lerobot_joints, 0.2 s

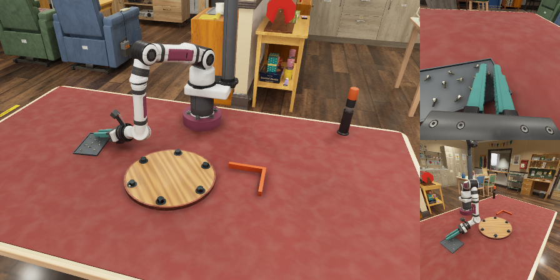R joints 24 67 109 -121 83 -28, 251 -357 22, -24 -91 -33, -97 26 0, 12. Camera 1225 368 724, -81 -22 -54, -27 96 1
{"j1.pos": 23.7, "j2.pos": 67.2, "j3.pos": 108.6, "j4.pos": -121.2, "j5.pos": 83.3, "j6.pos": -28.2, "grip.pos": 15}

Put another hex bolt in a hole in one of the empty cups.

{"j1.pos": 23.5, "j2.pos": 67.8, "j3.pos": 108.2, "j4.pos": -121.1, "j5.pos": 83.3, "j6.pos": -28.0, "grip.pos": 15}
